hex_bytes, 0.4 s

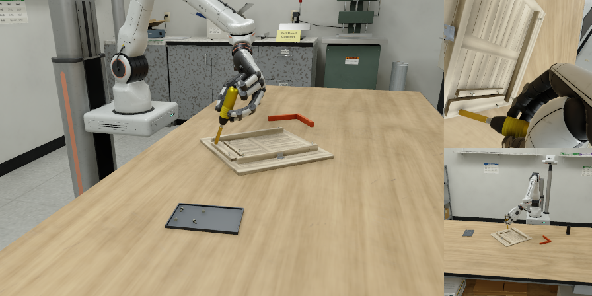R 13 274 1075, -61 57 -56, 79 39 -47, 25, tips 21 41 177, 33 90 178, 8 85 178, -14 61 80, -32 59 72. Base. Camera 1167, 0 34 94, 100 1 0

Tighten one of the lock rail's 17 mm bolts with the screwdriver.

7B182D7C48418057A9ED47FB7F3806800800800800800800800800800800800800800800800
